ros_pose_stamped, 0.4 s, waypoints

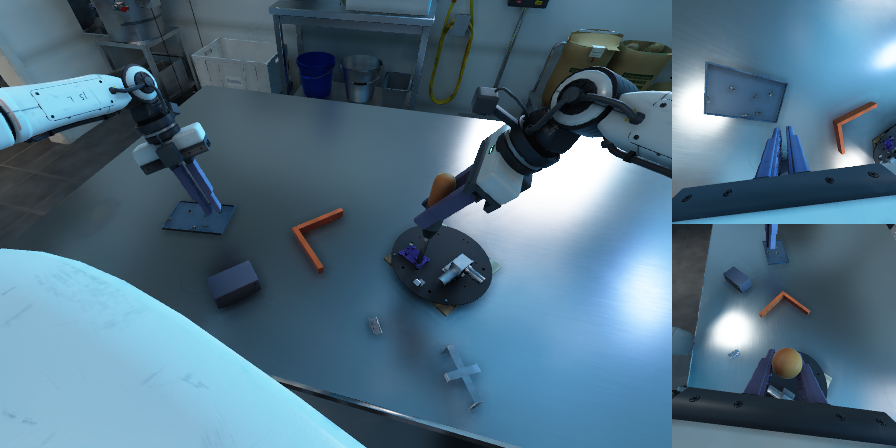R 540 115 937, -4 50 -87, 100 9 0, 34. L 404 538 839, 1 -35 -94, 75 -62 24, 10. Base. Head 33 47. Camera 137 43 1320, 57 37 -74, 54 -84 0
right_pose: {position: {x: 0.5402, y: 0.1150, z: 0.9368}, orientation: {x: -0.653, y: -0.712, z: -0.174, w: 0.191}}
right_gripper: {position: 0.0341}
left_pose: {position: {x: 0.4035, y: 0.5380, z: 0.8394}, orientation: {x: 0.897, y: 0.405, z: -0.066, w: 0.164}}
left_gripper: {position: 0.0100}
base: {forward: 0.0000, left: 0.0000, turn_left: 0.000}
head: {pan: 0.571, tilt: 0.829}

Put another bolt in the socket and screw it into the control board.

right_pose: {position: {x: 0.5401, y: 0.1148, z: 0.9380}, orientation: {x: -0.653, y: -0.712, z: -0.174, w: 0.191}}
right_gripper: {position: 0.0000}
left_pose: {position: {x: 0.4029, y: 0.6090, z: 0.8364}, orientation: {x: 0.790, y: 0.601, z: -0.077, w: 0.092}}
head: {pan: 0.569, tilt: 0.829}
